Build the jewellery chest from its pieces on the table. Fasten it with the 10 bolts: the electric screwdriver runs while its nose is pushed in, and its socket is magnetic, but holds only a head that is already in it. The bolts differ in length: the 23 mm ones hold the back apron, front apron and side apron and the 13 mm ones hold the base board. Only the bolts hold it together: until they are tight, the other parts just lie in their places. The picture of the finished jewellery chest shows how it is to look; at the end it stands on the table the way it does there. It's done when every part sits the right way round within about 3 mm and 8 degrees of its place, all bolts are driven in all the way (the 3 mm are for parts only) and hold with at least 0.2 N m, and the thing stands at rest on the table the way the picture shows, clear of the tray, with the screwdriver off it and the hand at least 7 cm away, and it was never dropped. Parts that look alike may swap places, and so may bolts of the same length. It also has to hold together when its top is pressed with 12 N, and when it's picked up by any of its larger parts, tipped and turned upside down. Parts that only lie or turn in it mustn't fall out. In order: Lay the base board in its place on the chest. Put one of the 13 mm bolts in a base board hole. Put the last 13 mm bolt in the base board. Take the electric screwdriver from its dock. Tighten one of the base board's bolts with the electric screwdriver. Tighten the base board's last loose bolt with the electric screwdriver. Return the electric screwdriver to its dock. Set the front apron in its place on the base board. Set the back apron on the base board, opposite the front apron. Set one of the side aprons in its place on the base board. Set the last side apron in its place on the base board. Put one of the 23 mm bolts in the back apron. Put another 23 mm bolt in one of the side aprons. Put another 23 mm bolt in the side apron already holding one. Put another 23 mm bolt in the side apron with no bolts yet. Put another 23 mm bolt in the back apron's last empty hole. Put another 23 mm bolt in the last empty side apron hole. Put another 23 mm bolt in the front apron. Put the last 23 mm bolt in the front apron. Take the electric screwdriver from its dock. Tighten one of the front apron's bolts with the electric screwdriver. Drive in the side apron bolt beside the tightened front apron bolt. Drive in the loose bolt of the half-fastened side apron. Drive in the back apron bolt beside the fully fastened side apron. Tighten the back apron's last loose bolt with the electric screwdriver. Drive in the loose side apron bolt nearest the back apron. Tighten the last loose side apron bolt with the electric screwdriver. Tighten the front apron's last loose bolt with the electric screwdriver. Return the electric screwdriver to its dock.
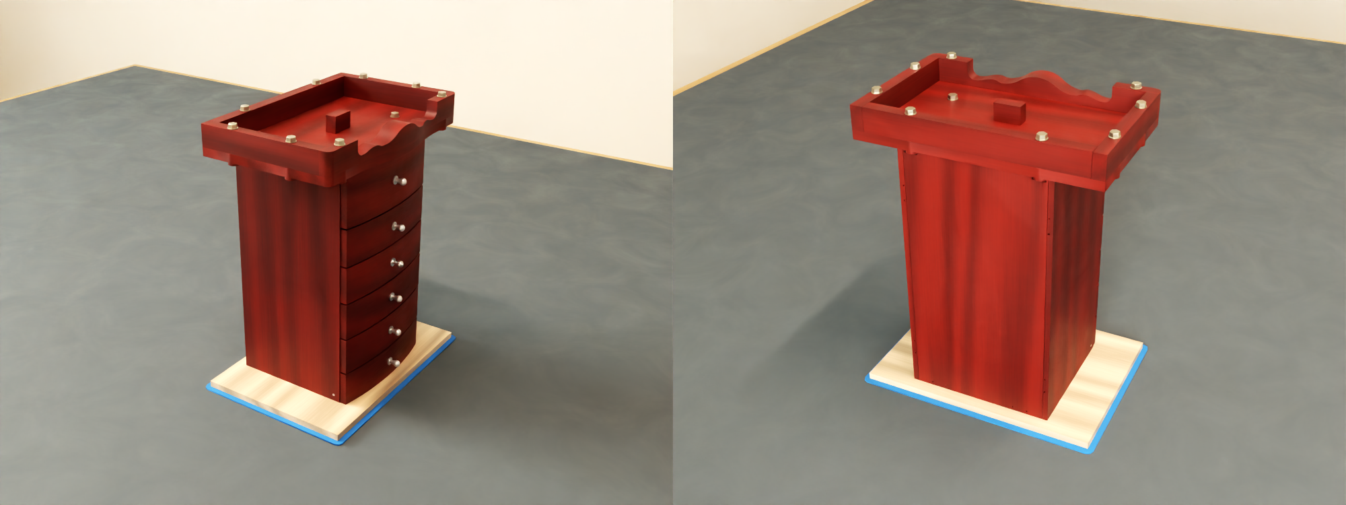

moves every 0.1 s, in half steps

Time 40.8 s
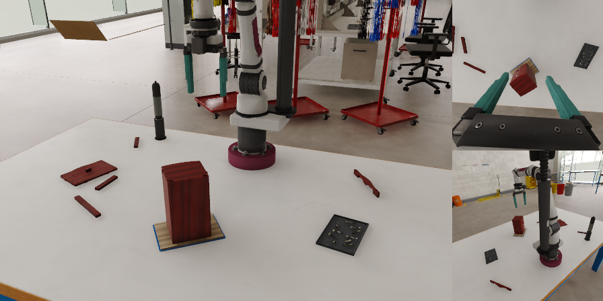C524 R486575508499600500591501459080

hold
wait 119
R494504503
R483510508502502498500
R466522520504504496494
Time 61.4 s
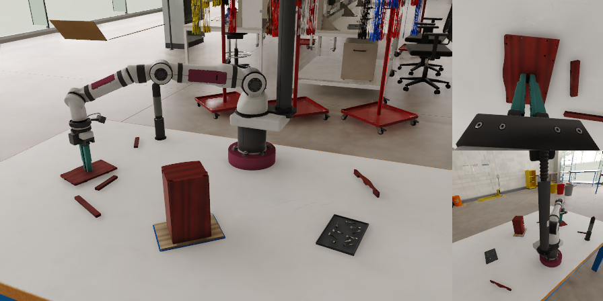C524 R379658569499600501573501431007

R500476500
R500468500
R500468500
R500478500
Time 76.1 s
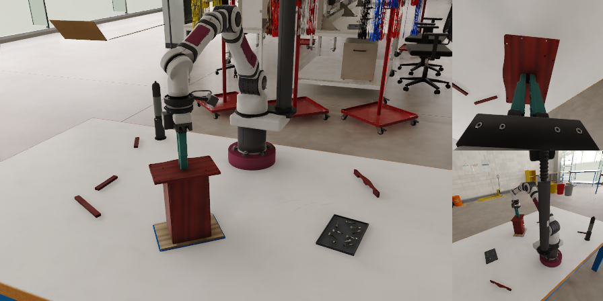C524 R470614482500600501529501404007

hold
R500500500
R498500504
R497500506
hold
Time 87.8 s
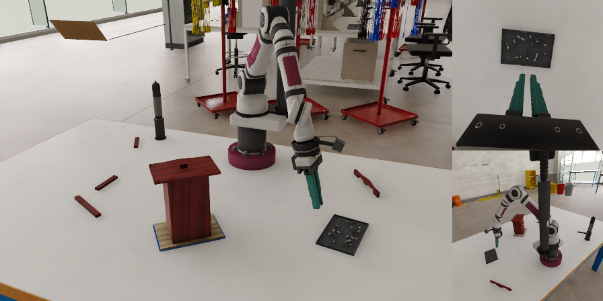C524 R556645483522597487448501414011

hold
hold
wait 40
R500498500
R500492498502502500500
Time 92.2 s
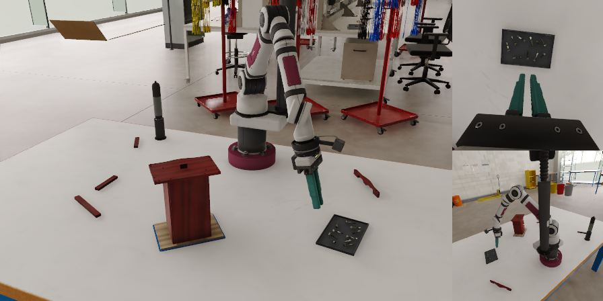C524 R556644483523597487448501414011

R503486492506508503500
R506488483511518505500
R511496471517528508500
R514510461523542513500
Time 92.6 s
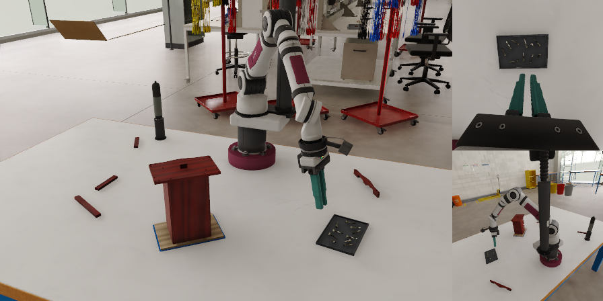C524 R557642479518598492439505421011

R517520454526550517500
R519526452526554521500
R519526454522554521500
R517526458516550520500
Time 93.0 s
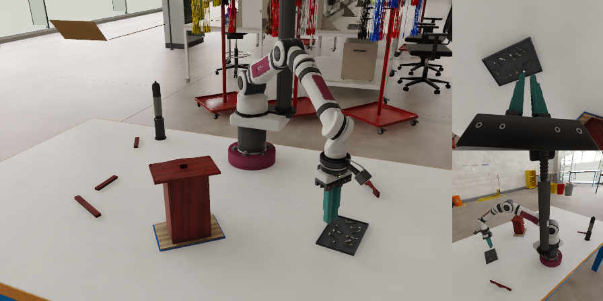C524 R561647469503600508411506454011

R514528463510542515500
R511536473505532511500
R508538483501520506500
R505532491
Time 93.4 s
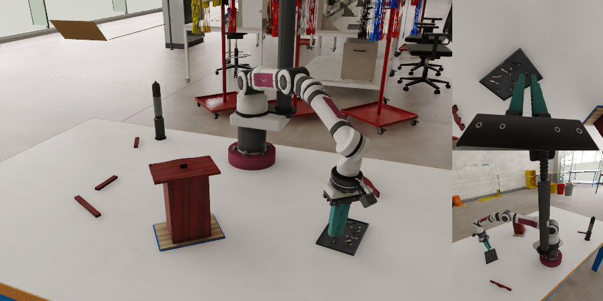C524 R563654465497599512404501473011

R502522496
R500512498
hold
hold
hold
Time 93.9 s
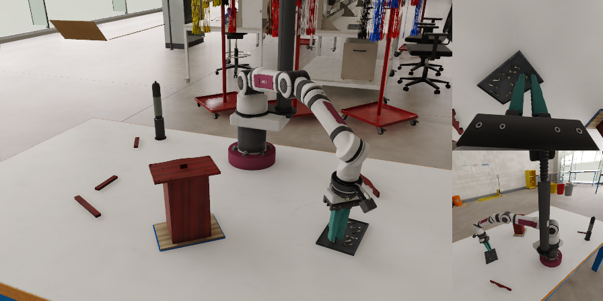C524 R563656464497599512404501473011

hold
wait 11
R502504500
R502510500500496500500
R502516502500494500500
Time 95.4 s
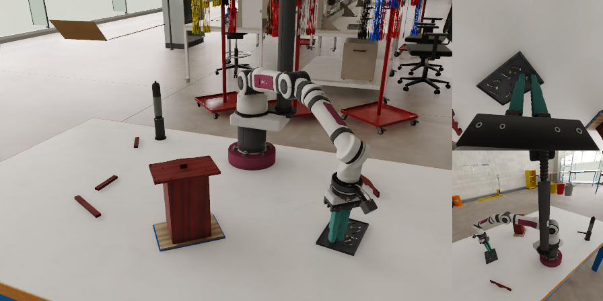C524 R563657464497599512404501471011

R502520502500492500500
R502520502
R500514500
R500506500
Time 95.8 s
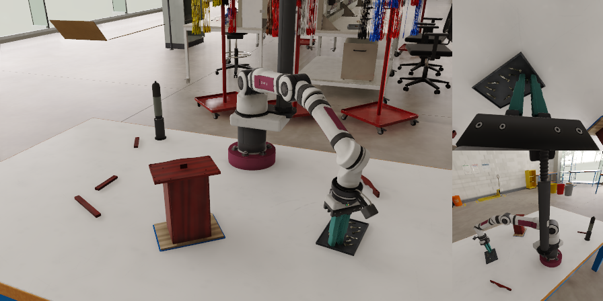C524 R563661464497599512405501468011

R500504500500498500489
hold
R500504500500500500500
hold
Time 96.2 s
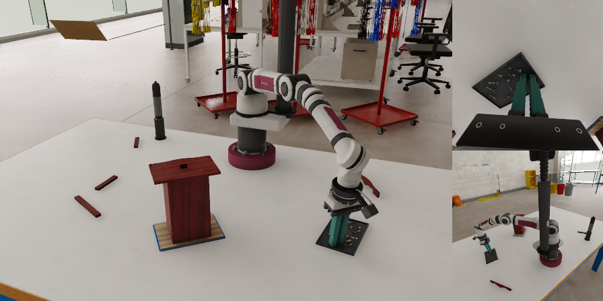C524 R563661464497599511405501468006

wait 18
R500500500
R500492500
R496478502498500498500
R486458502497498494500
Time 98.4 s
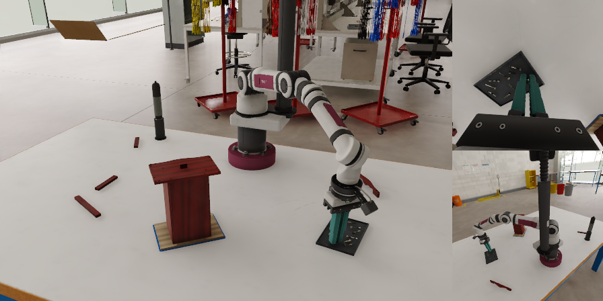C524 R563658465498599510405502468006

R472446503497494490500
R459440507494492483500
R455446509492492481500
R463460510494494483500
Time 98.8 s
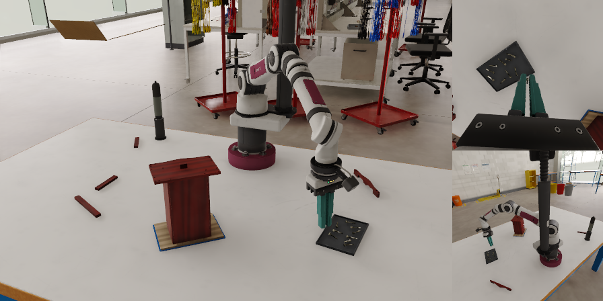C524 R555647466509599505408511463006

R477476506497496490500
R490490503
hold
hold
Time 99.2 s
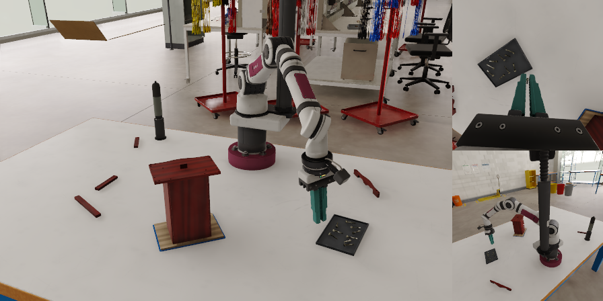C524 R553645466512599505409513462006

hold
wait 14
R498496502498500498500
R488488503495500493500
R473474503489498489500
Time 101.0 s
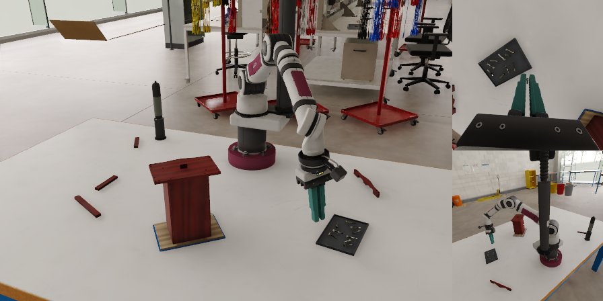C524 R552644467514599503409514461006

R455456507482496482500
R440440511475494475500
R428430514469496472500
R424428514465498474500
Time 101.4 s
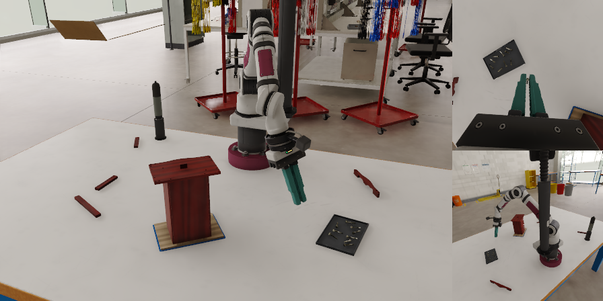C524 R539631469533593483414522455006

R424430514462500476500
R424432514462502480500
R426438512462504482500
R426442510462506484500
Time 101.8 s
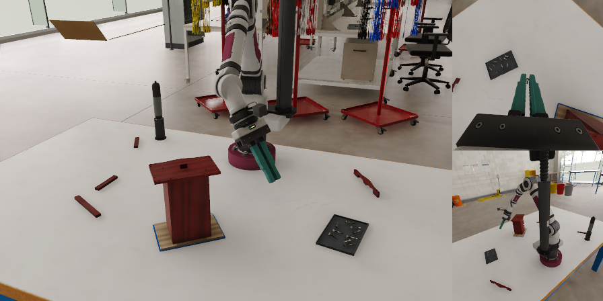C524 R524617472545579459416522450006

R426446510461508486500
R428450512461510488500
R430456510461512490500
R432462511461514490500
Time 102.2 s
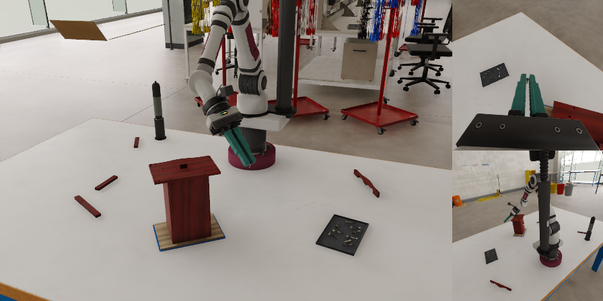C524 R509607474547560436414516451006

R430468510461516492500
R428474510460518494500
R424484510464522496500
R425494508468524496500
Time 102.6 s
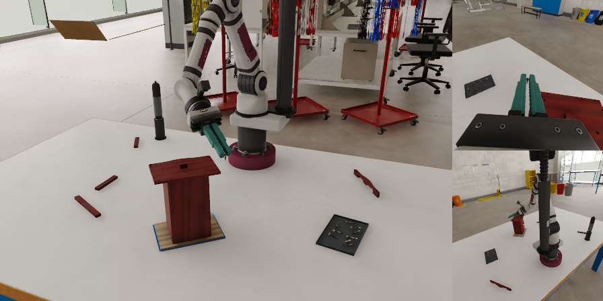C524 R494603476539539417409508460006

R431502508474524497500
R445512510482520496500
R465520506490514497500
R484524502
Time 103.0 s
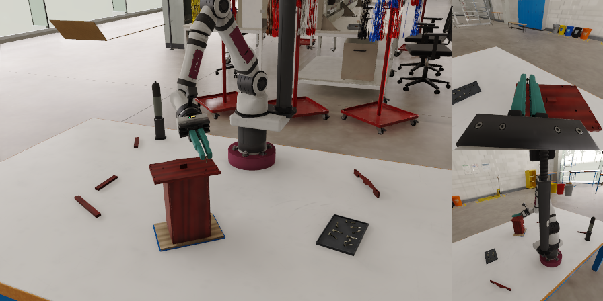C524 R484606478530528409405506471006

R494520501498502500500
R498514502
R500508500
hold
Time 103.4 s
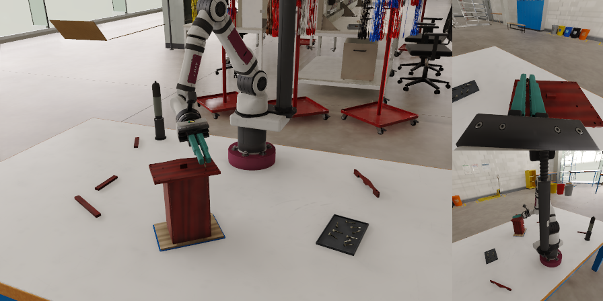C524 R484608478529527408404506471006

hold
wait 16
R500502502
R500508502
R500512500
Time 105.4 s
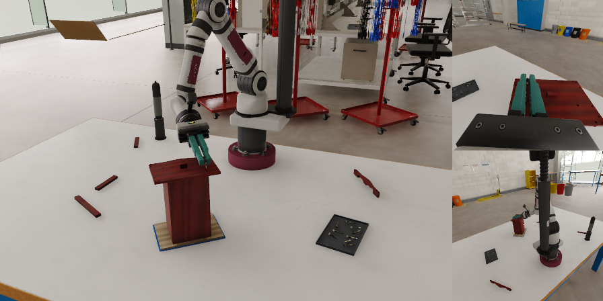C524 R484609478529527408404506471006

R500512498
R500510500
hold
hold
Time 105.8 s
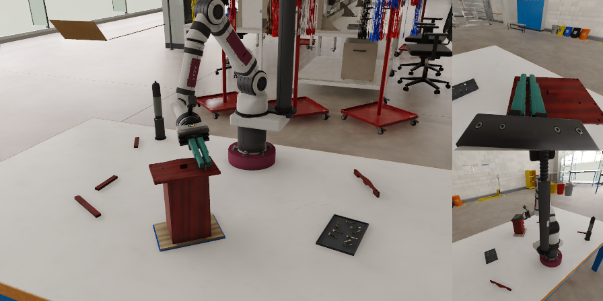C524 R484611478529527408404506471006

hold
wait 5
R500504500
R500506498500500500515
R500506498500500500506
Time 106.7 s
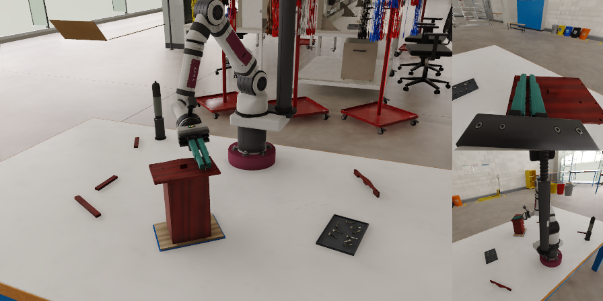C524 R484612478530527408404506471006

R500502500
hold
hold
R498496504
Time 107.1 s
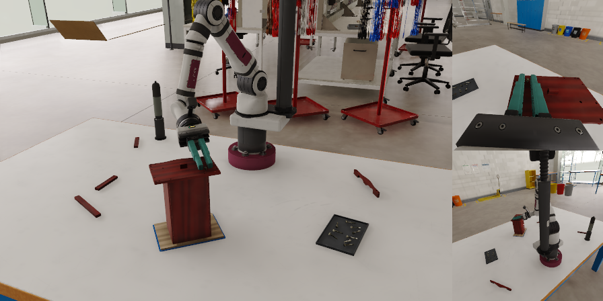C524 R484612478529527408404506471012

R497490508
R497482512
R499478510
R499476506
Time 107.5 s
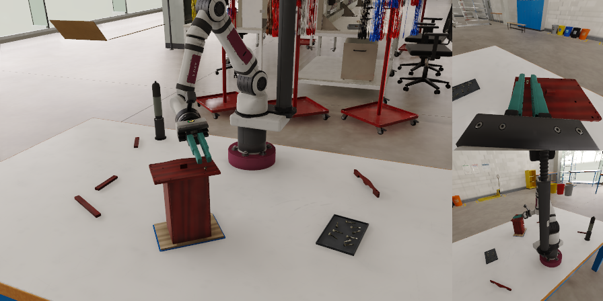C524 R483608480529528408404506471012

R500478502
R500486500
hold
hold
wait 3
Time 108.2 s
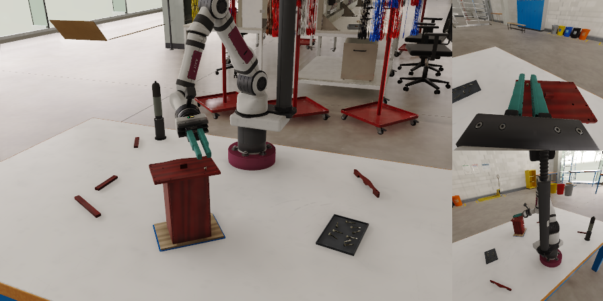C524 R483606480529527408404506471012

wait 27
R502496500
R506488499502496502500
R523482496503488508500
R553484492506474515500
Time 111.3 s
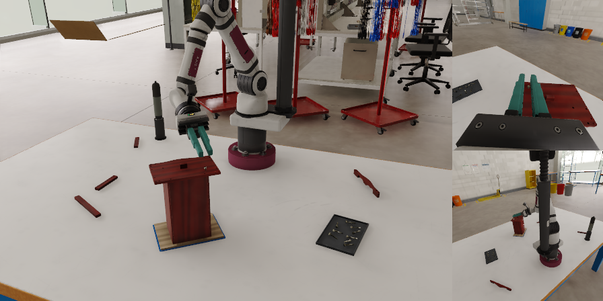C524 R485604480532529410405504468012

R584494487514460522500
R602512485519450528500
R608528486523444533500
R608542488526444535500
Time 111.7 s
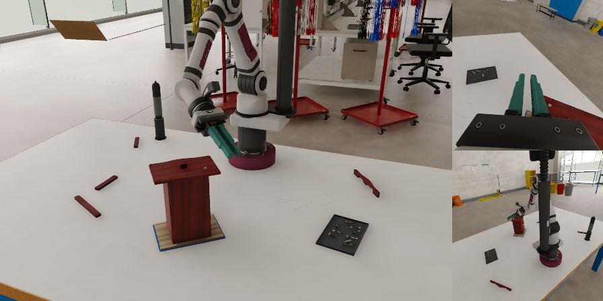C524 R504605477551547428421493439012

R604548489528446535500
R602552489526450535500
R600556487524452535500
R598558487522454535500
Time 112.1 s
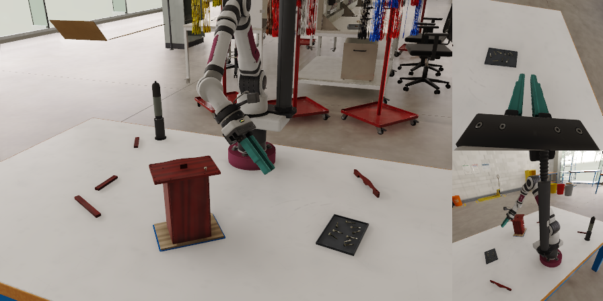C524 R523614475557569455446490417012

R594560486520456534503
R592562488518458536500
R590564488516460536500
R588562486514462536496
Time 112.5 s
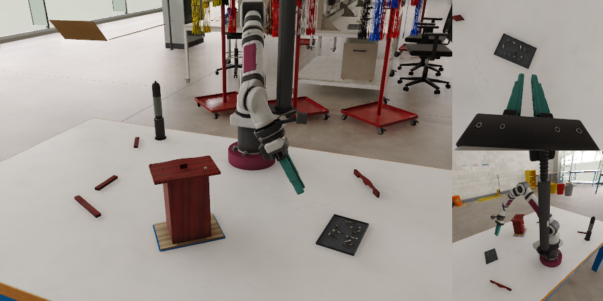C524 R544628472544589485479494402015

R588562486512464538495
R586564485508468539500
R584566485504470539500
R582566485502470536500
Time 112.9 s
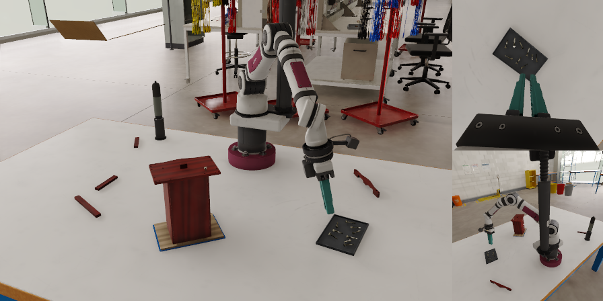C524 R562641469520598500504499400010

R574564488500474532500
R555564490497482526500
R537556494496488516500
R519542496497494508500
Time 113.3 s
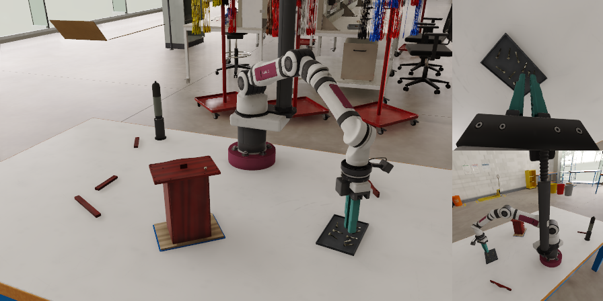C524 R574653467501600501518501402010

R506526499
R500512498
R500504500
hold
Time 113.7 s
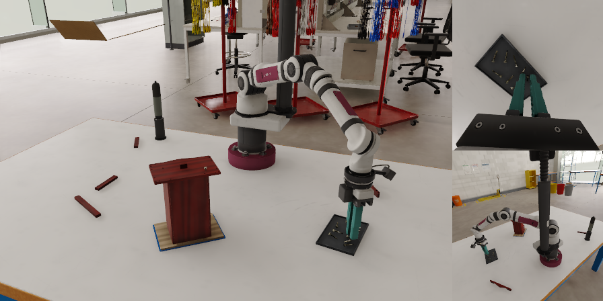C524 R575657467500600500519500402010

hold
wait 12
R500504500500502500500
R500510498500504500500
R500516498500508500500
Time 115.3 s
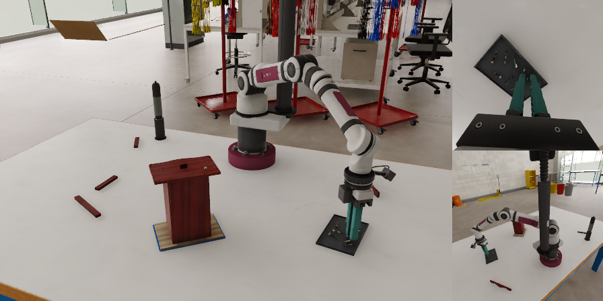C524 R575657466500600500518500402010

R500518498500508500500
R500518500500506500500
R500516500500504500500
R500516500500502500490
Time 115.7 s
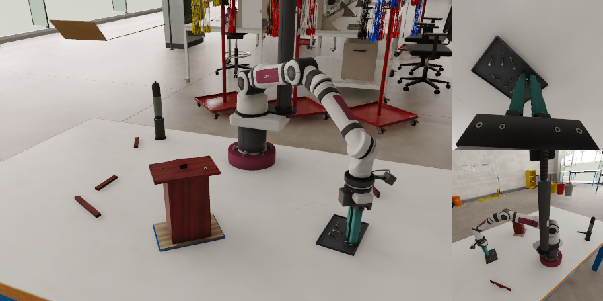C524 R575659466500600500514500401010

hold
hold
hold
hold
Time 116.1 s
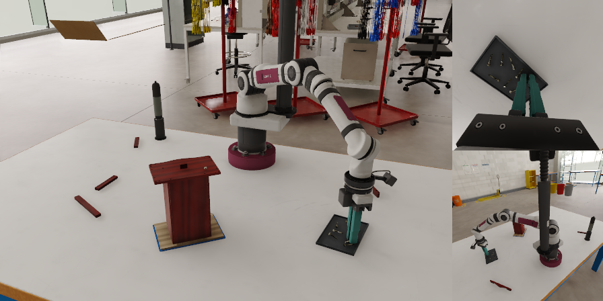C524 R575660466500600500513500401005

hold
hold
hold
hold
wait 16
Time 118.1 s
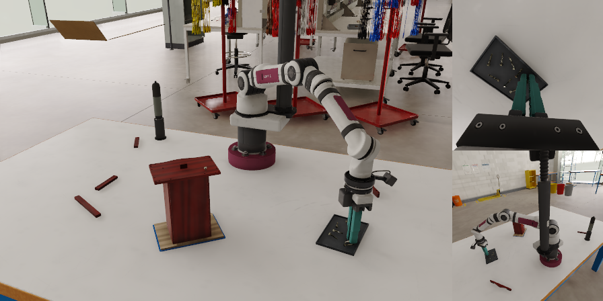C524 R575660466500600500513500401005

R500508504
R498498502
R491484505502502496500
R483462504503504490500
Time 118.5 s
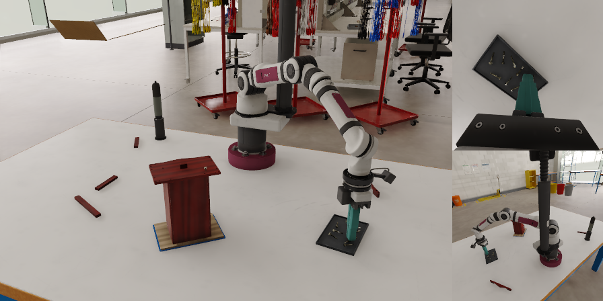C524 R574658466501600500513500401000

R502504500500500502500
hold
R508518499500498504500
R500500500
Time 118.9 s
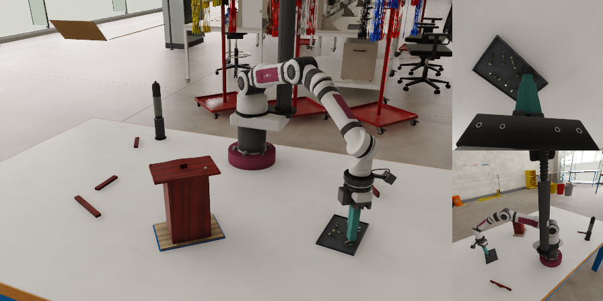C524 R574659466500600500513500401000

hold
hold
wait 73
R498492502500502500500
R496482504500504498514
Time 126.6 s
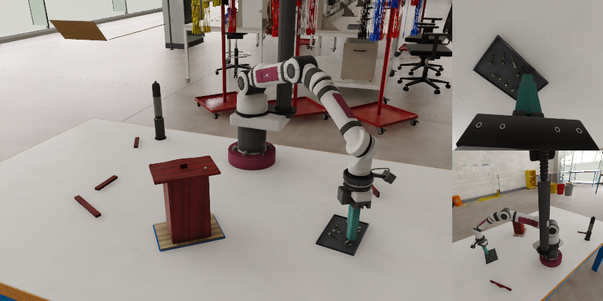C524 R574658466500600500512500401000

R484470514501516494506
R473462527499530488508
R459462540498544482500
R450464551498556478508
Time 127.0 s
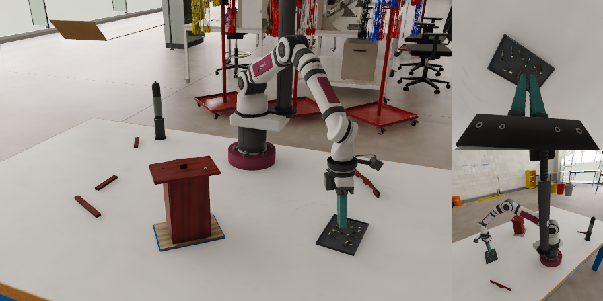C524 R568651472510599498488499401010

R446466554496562477500
R446468552496562479500
R455476541498550484500
R469486529499532490500
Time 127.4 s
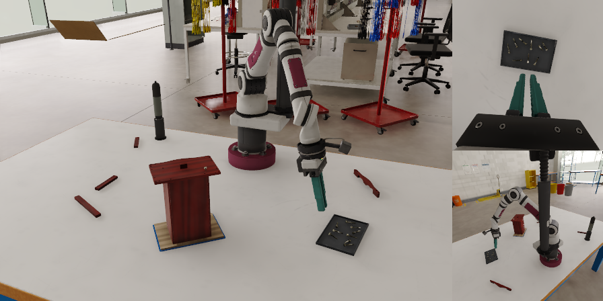C524 R557645482522597488452500412010

R482494514498516496500
R493498505500506498500
hold
R500500500
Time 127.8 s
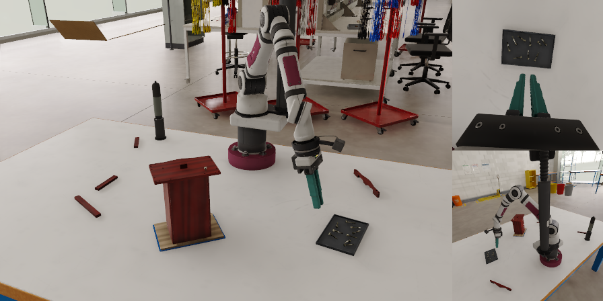C524 R556645483523597487448501415010

hold
hold
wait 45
R500498500
R502492498500498502500
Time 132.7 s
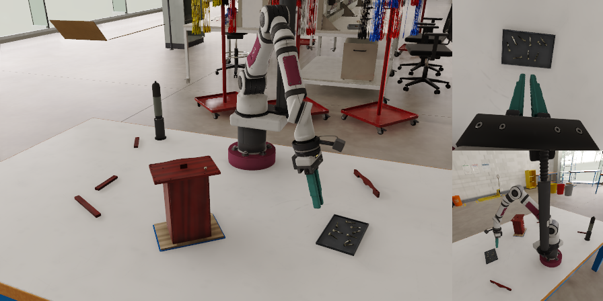C524 R556644483523597487448501414010

R507486493500490504500
R516488486501474506500
R525498477503460510500
R536510468502446514500
